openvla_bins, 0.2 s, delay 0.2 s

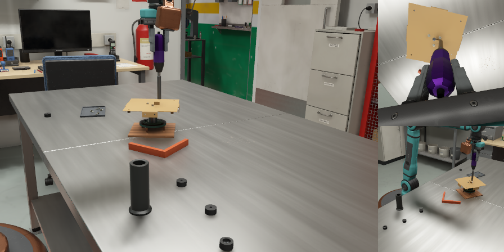R -98 -256 1219, -2 96 29, 91 -10 39, 34. Base. Camera 398, 2 -96 -29

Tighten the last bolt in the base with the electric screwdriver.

127 129 131 128 128 128 55 128 128 128
